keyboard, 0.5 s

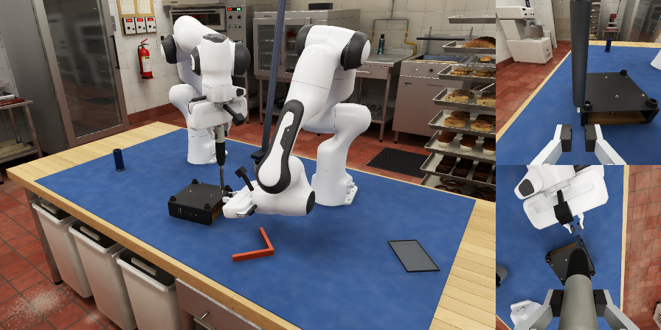R -97 353 1040, -2 100 0, -74 -1 -67, 30. L -78 570 1028, -88 17 45, 46 0 89, 13. Camera 717, -1 40 91, 100 3 0

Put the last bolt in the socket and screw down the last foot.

R> a77 f14 w46 x30 L> d65 r8 s31
